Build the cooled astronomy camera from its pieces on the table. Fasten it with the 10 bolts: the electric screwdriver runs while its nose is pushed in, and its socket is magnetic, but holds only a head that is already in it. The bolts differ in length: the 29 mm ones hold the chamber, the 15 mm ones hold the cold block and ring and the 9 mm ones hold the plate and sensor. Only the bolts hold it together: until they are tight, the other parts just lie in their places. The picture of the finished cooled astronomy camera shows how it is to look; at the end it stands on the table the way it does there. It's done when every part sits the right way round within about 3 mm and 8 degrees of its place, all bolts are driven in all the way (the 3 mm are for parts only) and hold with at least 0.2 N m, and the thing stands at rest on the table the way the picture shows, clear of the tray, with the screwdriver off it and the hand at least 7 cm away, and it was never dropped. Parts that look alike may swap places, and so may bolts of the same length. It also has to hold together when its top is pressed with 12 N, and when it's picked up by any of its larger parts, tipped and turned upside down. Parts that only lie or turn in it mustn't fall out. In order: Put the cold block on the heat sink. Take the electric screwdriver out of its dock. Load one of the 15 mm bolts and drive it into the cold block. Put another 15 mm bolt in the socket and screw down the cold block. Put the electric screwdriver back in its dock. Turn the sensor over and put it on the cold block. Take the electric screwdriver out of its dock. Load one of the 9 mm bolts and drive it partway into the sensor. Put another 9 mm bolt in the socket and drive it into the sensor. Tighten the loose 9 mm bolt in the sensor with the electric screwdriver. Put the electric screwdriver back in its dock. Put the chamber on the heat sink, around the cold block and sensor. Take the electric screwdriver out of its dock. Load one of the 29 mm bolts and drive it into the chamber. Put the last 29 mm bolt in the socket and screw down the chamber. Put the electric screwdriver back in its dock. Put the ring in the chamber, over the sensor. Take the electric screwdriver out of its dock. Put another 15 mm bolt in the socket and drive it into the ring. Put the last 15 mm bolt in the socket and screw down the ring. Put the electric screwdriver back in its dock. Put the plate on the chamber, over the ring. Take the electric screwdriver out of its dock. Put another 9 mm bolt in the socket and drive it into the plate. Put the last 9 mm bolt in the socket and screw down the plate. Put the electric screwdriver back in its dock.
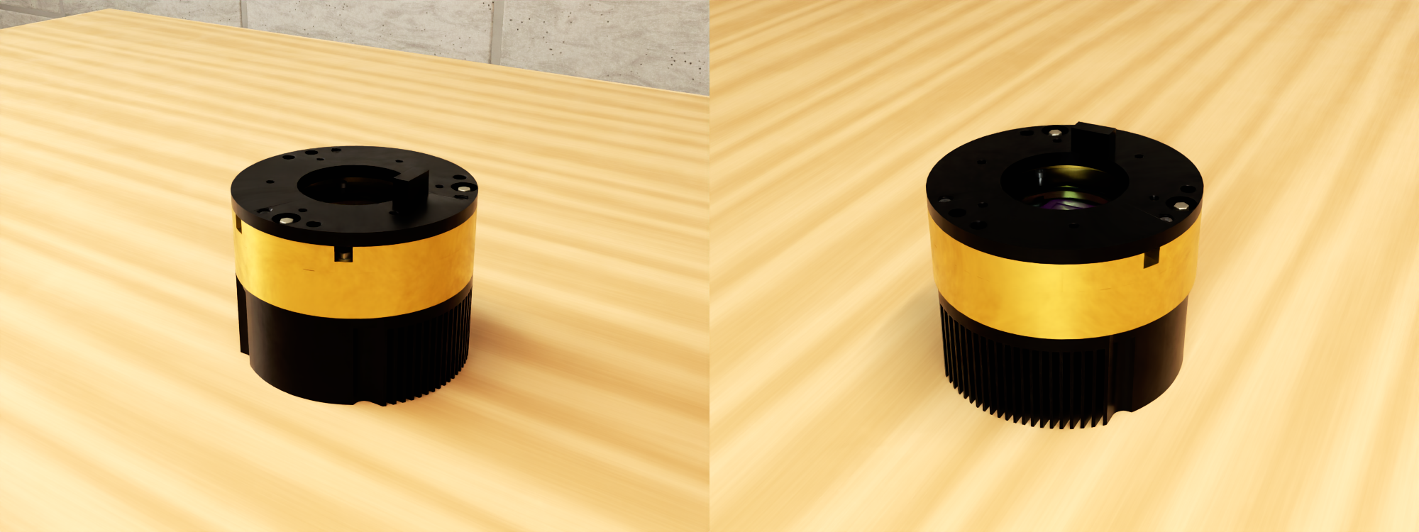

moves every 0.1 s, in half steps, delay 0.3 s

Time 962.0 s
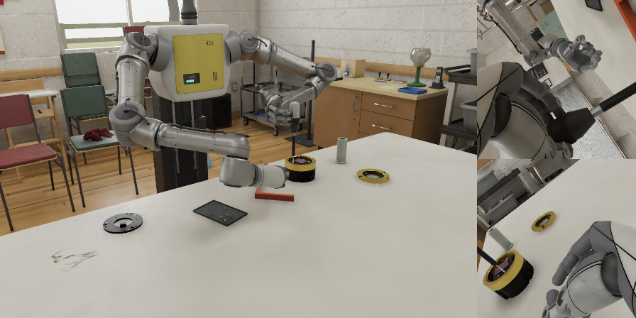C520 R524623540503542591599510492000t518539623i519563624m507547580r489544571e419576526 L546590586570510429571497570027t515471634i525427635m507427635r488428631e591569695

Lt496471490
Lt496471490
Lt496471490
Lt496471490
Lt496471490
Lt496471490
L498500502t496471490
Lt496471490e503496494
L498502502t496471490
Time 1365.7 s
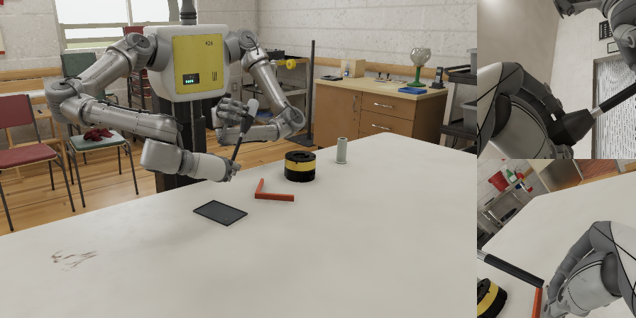C520 R492604511537540584589511456000t519545622i520556623m507549567r489546560e378557522 L504575530572502430557557560027t515474634i525430635m506430635r489431632e548605633

Rt500509496 L500500500t493469490
Rt500509496 Lt493469490
Rt500509496 Lt493469490
Rt500509495 L499498504t493469490
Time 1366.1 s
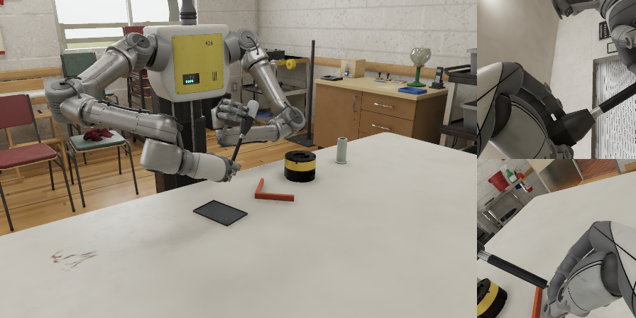C520 R492604511537540584589511456000t519545622i520556624m507549567r489546560e378557522 L504575529572502430557557560027t515474634i525430635m506431635r489432631e547605633

Rt500509495 Lt493469490r500504499
Rt500509495 L500498502t493469490
Rt500509495 L500498502t493469490
Rt500509495 Lt493469490r500505498
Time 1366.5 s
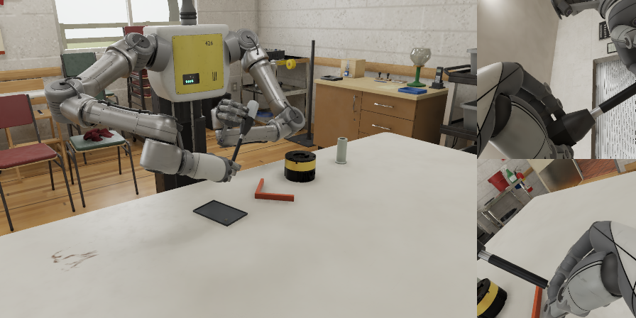C520 R492604511537540584589511456000t519545623i520556624m507549567r489546560e378557522 L503576529572502430557557560027t515474634i525430635m506431635r489432631e547605633

Rt500509496 Lt493469490
Rt500509496 Lt493469490
Rt500509496 Lt493469490r500504499
Rt500509495 Lt493469490
Rt500509495 Lt493469490
Rt500509495 Lt493469490
Rt500509495 Lt493469490
Rt500509496 Lt493469490
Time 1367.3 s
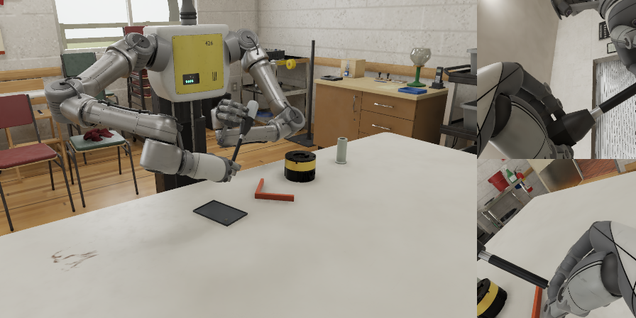C520 R492604511537540584589511456000t519545623i520556624m507549567r489546560e378557522 L503576529572502430557557560027t515474634i525430635m506431635r489431631e547605633

Rt500509496 Lt493469490
Rt500509496 Lt493469490
Rt500509495 L499496504t493469490
Rt500509495 L499496506t493469490e505494495
Rt500509495 L499498508t493469490
Rt500509496 Lt493469490
Rt500509496 L499498506t493469490
Rt500509495 Lt493469490
Rt500509495 L500496502t493469490
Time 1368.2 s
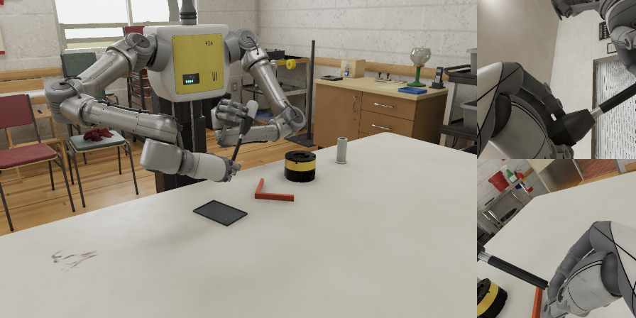C520 R492604511537540584589511456000t519545622i520556624m507549567r489546560e378557522 L503576529572502430557557560027t515474634i525430635m506430635r489431631e548605633

Rt500509495 Lt493469490
Rt500509495 Lt493469490
Rt500509496 Lt493469490
Rt500509496 Lt493469489
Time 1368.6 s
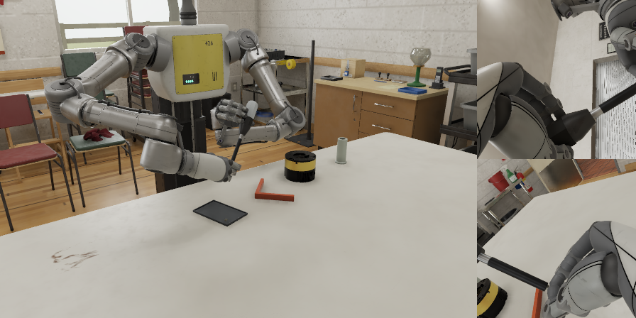C520 R492604511537540584589511456000t519545622i520556624m507549567r489546560e378557522 L503576530572502430557557560027t515474634i525430635m506430635r489431631e548605633

Rt500509496 Lt493469489
Rt500509495 Lt493469490
Rt500509495 Lt493469490
Rt500509495 Lt493469490
Rt500509495 Lt493469489
Rt500509495 Lt493469489
Rt500509495 Lt493469490
Rt500509496 Lt493469490
Rt500509496 L502498502t493469490
Rt500509496 Lt493469489
Rt500509495 L500500502t493469489
Rt500509495 Lt493469489m500508497
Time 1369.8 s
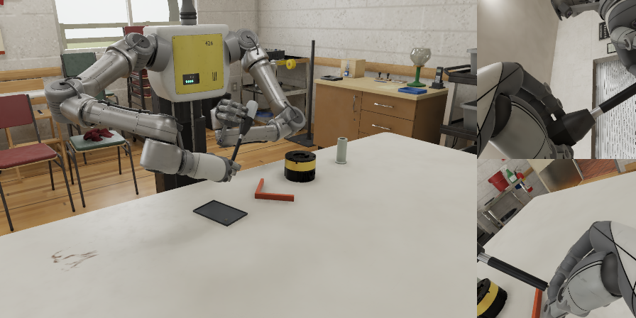C520 R492604511537540584589511456000t519545623i520556624m507549567r489546560e378557522 L503576529572502430557557560027t515474634i525430635m506430635r489431631e548605633

Rt500509495 Lt493469490
Rt500509495 Lt493469490
Rt500509495 Lt493469490
Rt500509495 Lt493469489
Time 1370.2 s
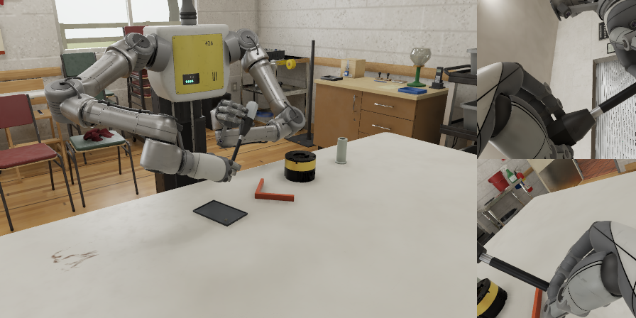C520 R492604511537540584589511456000t519545622i520556624m507549567r489546560e378557522 L503576529572502430557557560027t515474634i525430635m506430635r489431631e548605633

Rt500509496 Lt493469489
Rt500509496 Lt493469489
Rt500509495 Lt493469490
Rt500509495 Lt493469490
Rt500509495 Lt493469490
Rt500509495 Lt493469489
Rt500509495 Lt493469489
Rt500509495 Lt493469489
Rt500509496 Lt493469489
Rt500509496 Lt493469490
Rt500508496i501496498 Lt493469490
Rt500507496 Lt493469490
Rt500506497i500497499 Lt493469489
Rt500505497m500500501r500500501 Lt493469489
Rt500504498i500498499m500499502r500500502 Lt493469489
Rt500504498m500499503r500499502 Lt493469489
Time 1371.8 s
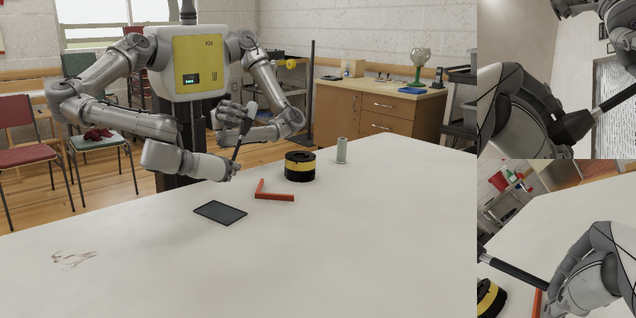C520 R492604511537540584589511456000t519545622i520556624m507549567r489546560e378557522 L503576529572502430557557560027t515474634i525430635m506430635r489431631e548605633

Rt500504498m500499503r500499502 Lt493469489
Rt500504498r500499502 Lt493469490
Rt500504498m500500502 Lt493469490
Rt500503498m500500502 Lt493469490
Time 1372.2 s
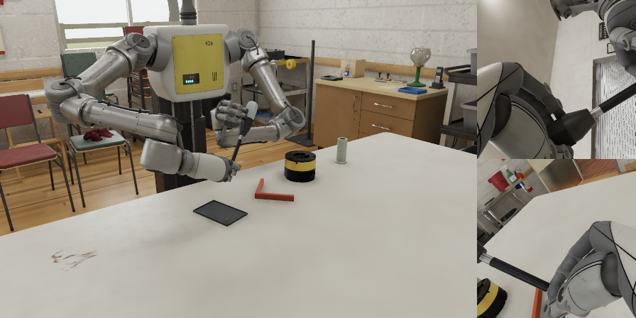C520 R492604511537540584589511456000t519545622i520556624m507548569r489546562e378557522 L503576529572502430557557560027t515474634i525430635m506430635r489431631e548605633

Rt500503498r500500501 Lt493469489
Rt500503498 L501494506t493469489
Rt500504499i500499500m500500501 L503488509t493469489
Rt500504499 L505486509t493469489
Rt500503498 L505488509t493469489
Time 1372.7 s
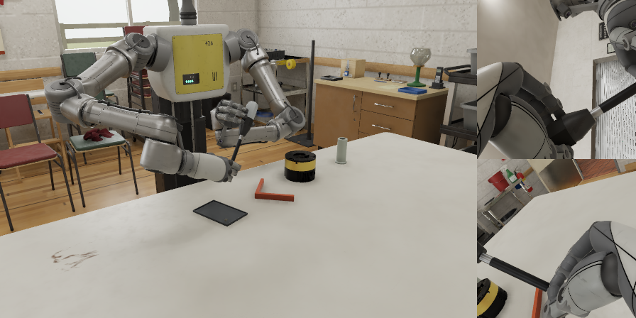C520 R492604511537540584589511456000t519544622i520556623m507547572r489545564e378557522 L503576529572502430557557560027t515474634i525430635m506430635r489431631e548605633

Rt500502499i500497498 L503492507t493469489
Rr500499501 Lt493469489
Ri501497499 Lt493469490
Lt493469490
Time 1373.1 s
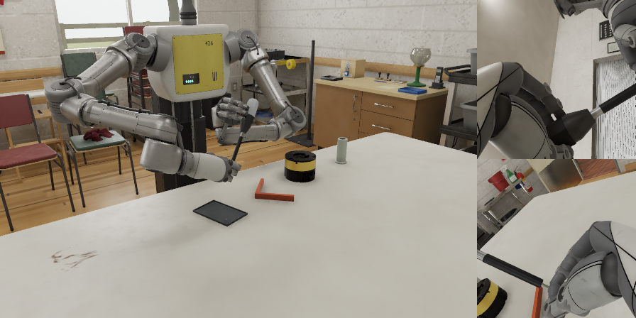C520 R492604511537540584589511456000t519546621i520556624m507547573r489545564e378557522 L504574531572502430557557560027t515474634i525430635m506430635r489431631e548605633

Lt493469489
Lt493469489
Lt493469489
Lt493469489
Lt493469489
Lt493469489
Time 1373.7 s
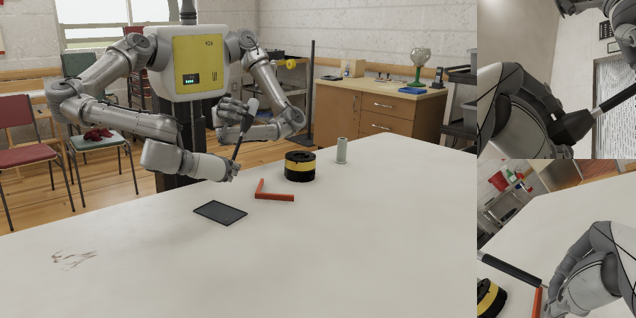C520 R492604511537540584589511456000t519546622i520555624m507547573r489544565e378557522 L504574530572502430557557560027t515474634i525430635m506430635r489431631e548605633

Lt493469489
Lt493469489
Lt493469489
Lt493469489
Lt493469489
Lt493469489
Lt493469489
Lt493469489
Lt493469489
Lt493469489
Lt493469489
Lt493469489
Lt493469489
Lt493469489
Lt493469489
Lt493469489
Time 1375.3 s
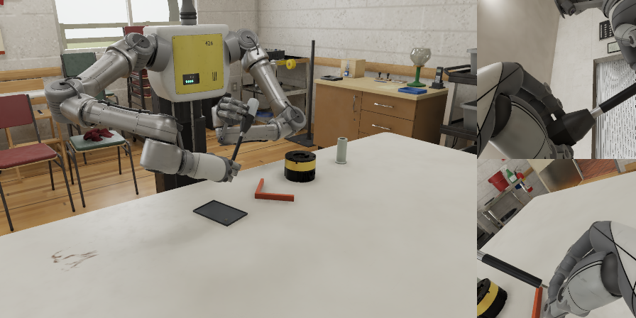C520 R492604511537540584589511456000t519546622i520555624m507547573r489544565e378557522 L504574530572502430557557560027t515474634i525430635m506430635r489431631e548605633

Rt500501500i500499499m500500501r500500501 L505496509500502498500t493469489
Rt499498500i499502499m500499503r500500503 L510496516501504496500t493469489
Rt499495500i499506500m500498504r500499505 L521500532502506490500t493469489
Rt499494500m500499504r500499505 L533504550502510486500t493469489
R501498504 L545508566507516481500t493469489e589468568
R503498507m500501502 L555514577509518479500t493469489
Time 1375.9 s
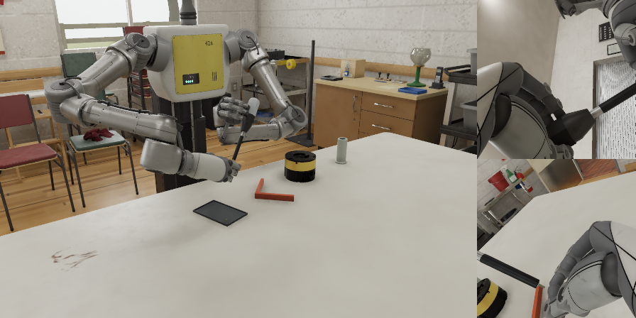C520 R492604511537540584589511456000t519545622i520557623m507547575r489544567e378557522 L505574532570501429559555559027t515474634i525430635m506430635r489431631e553604637

R510502516498498500500m500501502 L560516584512516478500t493469489e600442596
R520508527498494500500 L560514584516512476500t493469489
R534516542500490500500e537514494 L558512582520508477500t493469489
R548526554500486500500 L556512582521504481500t493469489
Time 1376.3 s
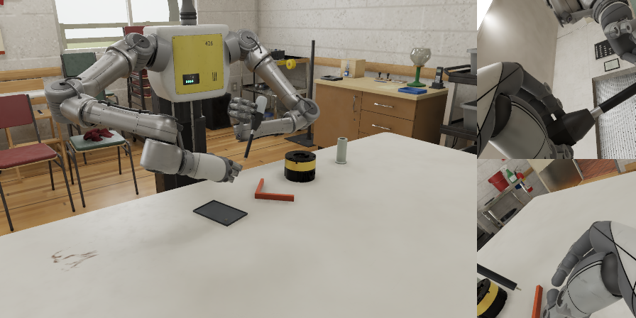C520 R492605511537540584589511456000t518539622i519561624m507546578r489543571e378557522 L513576544563496422571545555027t515473634i525430635m506430635r489431632e567599649

R561532566498484500500 L554512581521498481500t493469490e554434585
R566534573498482500500 L552512581523494483500t493469490
R565536575498482502500 L552512583524488486500t493469490
R565536575498482502500e579528502 L552512585524484488500t493469489e523448574
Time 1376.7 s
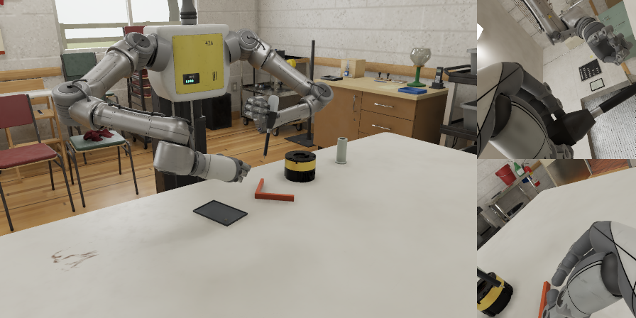C520 R499608519531540586592510462000t518539622i519562624m507547580r489543571e385559521 L525579561556498417580525554027t515473634i525430635m506430635r489431632e584585670

R565536575496482499500 L545516576520484489500t493469489
R568534573496482499500 L537518560518484491500t493469489
R562532568498484500500e585526513 L526522542513486494500t493469489
R555528561498484500500 L516522527509490497500t493469489
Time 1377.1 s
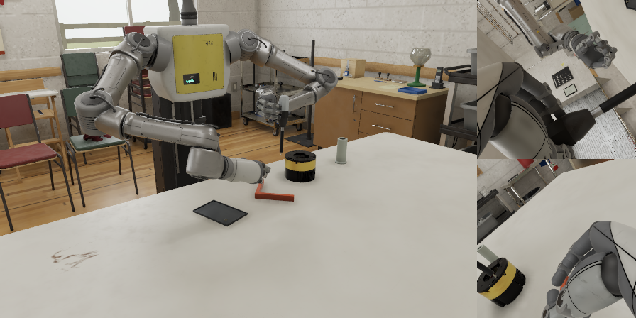C520 R514617536517541589597510477000t518539622i519562624m507547580r489543571e403568521 L537583580563506423577504563027t515473634i525430635m506430635r489431632e591571691

R541522549498488500500 L508520515504494499500t493469489
R527514535498494500500 L501514506t493470489
R511504518498496500500 L496506501t493470489
R501500506 Lt493470489
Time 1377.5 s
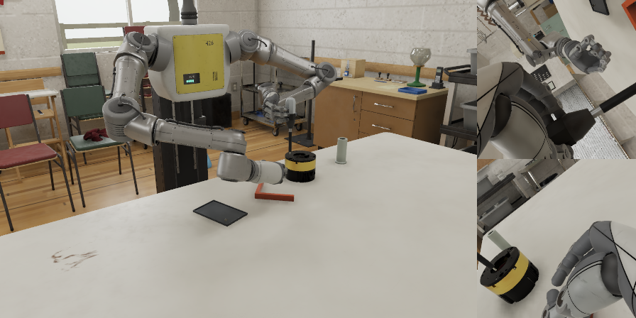C520 R527624550505542590599510490000t518539622i519562624m507547580r489543571e419573525 L543588589569510429572496569027t515473634i525430635m506430635r489431632e591569697

Lt493470489
Lt493470490
L498498502t493470490
Lt493470490
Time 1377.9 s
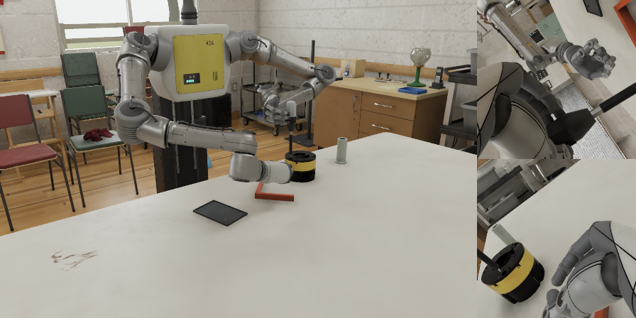C520 R529626554503543590599510492000t518539622i519562624m507547580r489543571e422574525 L543590589570510429572496570027t515473633i525430635m506430635r489431632e590570697

Lt493470490
Lt493470490
Lt493470490
Lt493470490
Lt493470490
Lt493470490
Lt493470490
Lt493470490
Lt493470490
Lt493470490
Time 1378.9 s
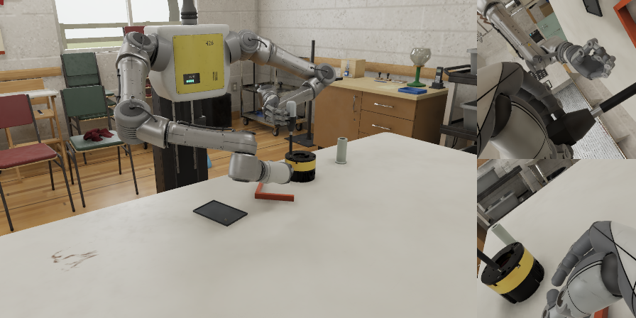C520 R529626553503543590599510492000t518539622i519562624m507547580r489543571e421574525 L543590589570510429572496570027t515473633i525430635m506430635r489431632e590570697

Lt493470490
Lt493470490
Lt493470490
Lt493470490
Lt493470490
Lt493470490
Lt493470490
Lt493470490
Lt493470490
Lt493470490
Lt493470490
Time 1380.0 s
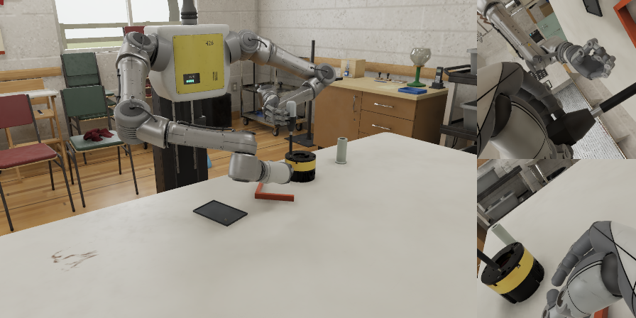C520 R529626553503543590599510492000t518539622i519562624m507547580r489543571e421574525 L543590589570510429572496570027t515473633i525430635m506430635r489431632e590570697

Lt493470490
Lt493470490
Lt493470489
Lt493470489
Lt493470490r500505498
Lt493470490
L498500500t493470490
L499502496502500500500t493470490
L499504496t493470490
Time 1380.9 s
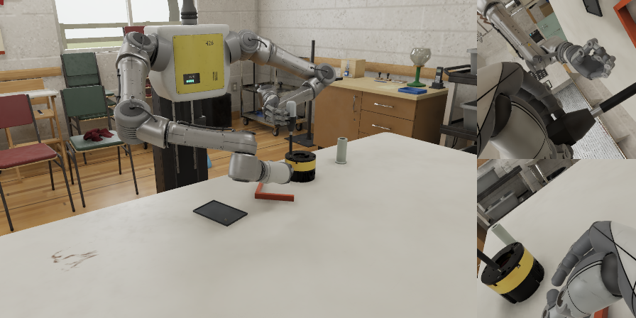C520 R529626553503543590599510492000t518539622i519562624m507547580r489543571e421574525 L543590589570510429572496570027t515473633i525430635m506430635r489431631e590570697

L499504496502500502500t493470490
L498504498t493470489e504496490
L498504500502500500500t493470489
L498504502t493470490
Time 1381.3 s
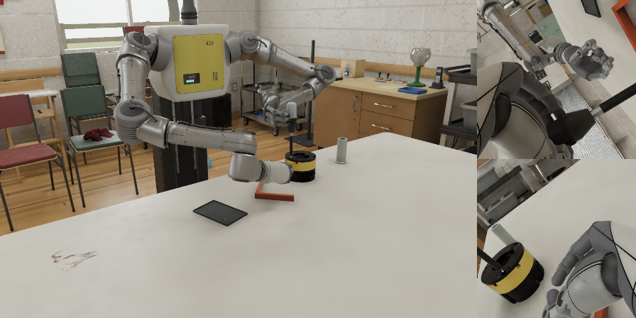C520 R529626553503543590599510492000t518539622i519562624m507547580r489543571e421574525 L543591588570511429572495570027t515473633i525430635m506430635r489431631e590571696

L500502502t493470490
Lt493470490
L498500500t493470489
Lt493470489
